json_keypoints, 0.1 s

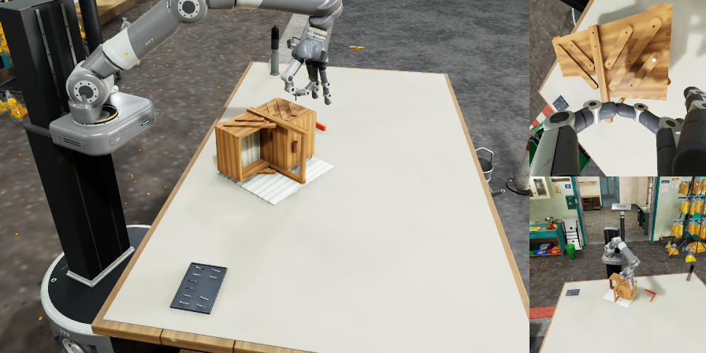R 599 315 256, -14 -34 -93, 39 84 -37, 0, tips 0 -13 157, 30 112 167, 0 8 159, -30 113 167. Base. Camera 1168 -934 855, -40 73 -55, 88 48 0
{"arm": {"points": [616.2, 355.6, 367.7, 595.4, 306.4, 259.8, 603.2, 323.2, 252.5], "thumb": [0.0, -13.1, 157.5], "index": [30.3, 112.2, 166.6], "middle": [0.0, 7.9, 159.2], "ring": [-30.3, 112.8, 166.6]}, "base": [0.0, 0.0, 0.000]}

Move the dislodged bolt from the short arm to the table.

{"arm": {"points": [612.9, 367.7, 342.7, 589.3, 316.4, 236.4, 596.9, 333.1, 228.5], "thumb": [0.0, -10.8, 156.1], "index": [30.3, 111.8, 167.1], "middle": [0.0, 5.9, 158.2], "ring": [-30.3, 112.1, 166.3]}}
